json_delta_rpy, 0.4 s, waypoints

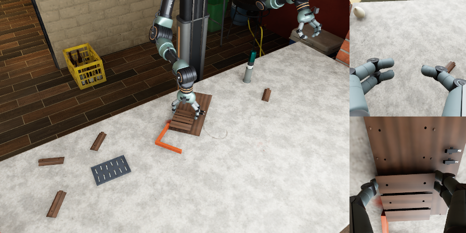R 464 -435 23, 1 1 -100, 75 66 1, 100, tips 0 -62 145, 12 54 147, -12 55 146. L 545 292 265, 69 -12 -71, -17 -98 0, 44, tips 0 31 130, 12 -30 130, -12 -30 130. Base. Camera 1258 -1000 964, -60 38 -70, 53 85 0

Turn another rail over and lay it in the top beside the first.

{"right": {"position": {"x": 0.5, "y": 0.3, "z": 4.7}, "rotation": {"roll": 0.3, "pitch": 0.3, "yaw": 0.0}, "grip": 0.92, "thumb": {"thumb_x": 0.0, "thumb_y": -6.0, "thumb_z": 0.0}, "index": {"index_x": 0.0, "index_y": 9.9, "index_z": 0.1}, "middle": {"middle_x": 0.0, "middle_y": 9.6, "middle_z": 0.0}}, "left": {"position": {"x": 4.3, "y": -36.2, "z": -35.1}, "rotation": {"roll": 6.1, "pitch": 6.9, "yaw": -5.8}, "grip": 0.37, "thumb": {"thumb_x": 0.0, "thumb_y": 1.2, "thumb_z": -0.3}, "index": {"index_x": 0.0, "index_y": -1.3, "index_z": 0.8}, "middle": {"middle_x": 0.0, "middle_y": -0.3, "middle_z": 0.8}}, "base": {"forward": 0.0, "left": -0.5, "turn_left": 0.0}}
